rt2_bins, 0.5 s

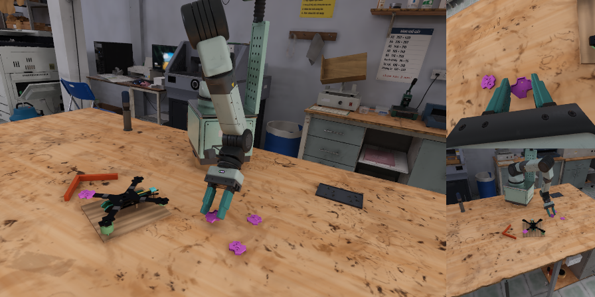R 116 395 804, 45 56 -70, 66 -74 -17, 41. Camera 286 953 1220, -29 -88 -37, -96 29 7

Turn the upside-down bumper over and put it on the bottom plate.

0 137 128 129 100 184 99 148
